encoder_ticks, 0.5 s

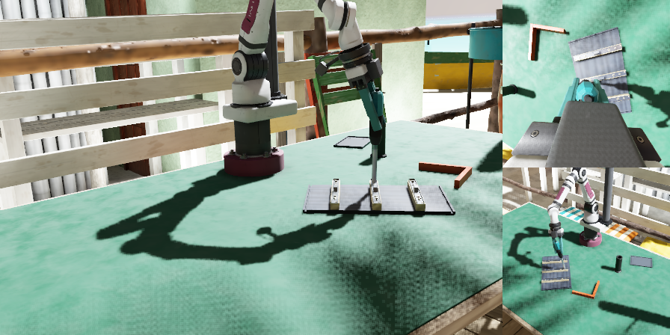R joints 2 19 112 13 47 -57, 402 52 173, 19 27 -94, 42 -89 -17, 27. Camera 1165 -851 396, -78 56 -26, 60 80 -5
2075,2263,3325,2196,2587,1402,27

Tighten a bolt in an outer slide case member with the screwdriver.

2169,2400,3154,2195,2800,1270,0
